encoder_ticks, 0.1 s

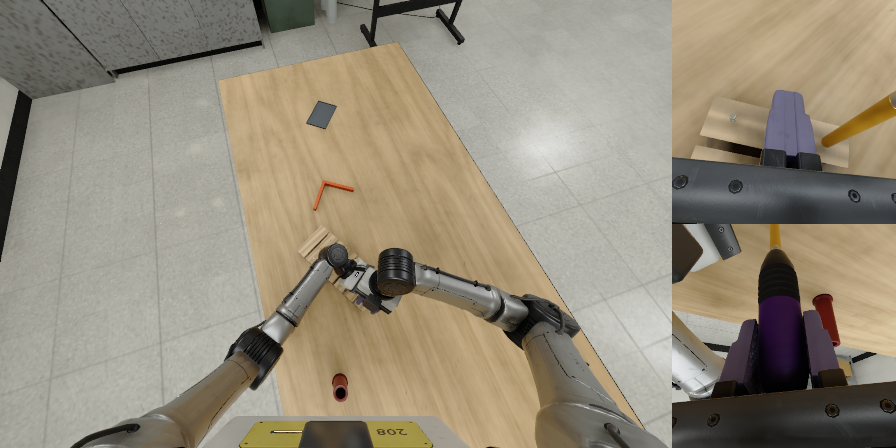R joints 27 35 -64 129 60 -97 113, 256 -85 967, -28 20 -94, -56 -83 -1, 31. L joints 10 -5 -35 68 67 -87 80, 300 -117 823, -53 -73 -43, -81 59 0, 0. Torso joints 491. Base. Head 0 69. Camera 216 0 1614, 37 0 -93, 0 -100 0
2359,2442,1319,3513,2732,942,3329,31,2166,1997,1650,2826,2808,1059,2955,0,491,0,0,2048,2048,2828

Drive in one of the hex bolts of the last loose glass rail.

2357,2444,1320,3514,2729,945,3328,0,2165,1998,1650,2826,2806,1061,2954,0,491,0,0,2048,2048,2828
